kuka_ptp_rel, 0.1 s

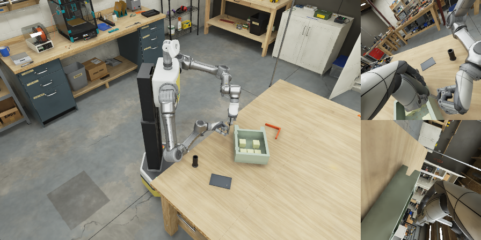R joints 6 44 -57 121 -54 -55 10, 523 -201 152, 84 -48 -26, 50 86 4, 0, tips 19 45 122, 20 56 123, 7 48 69, -11 46 61. L joints 76 16 -62 100 76 -69 1, 521 -201 281, 3 7 -100, 6 100 7, 21, tips 16 -31 133, 26 -68 134, 7 -70 134, -11 -46 60. Torso joints 773. Base. Camera 288 -1589 1554, -7 73 -68, 100 8 -1

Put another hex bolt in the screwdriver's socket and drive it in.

L: GRIP(6.4)
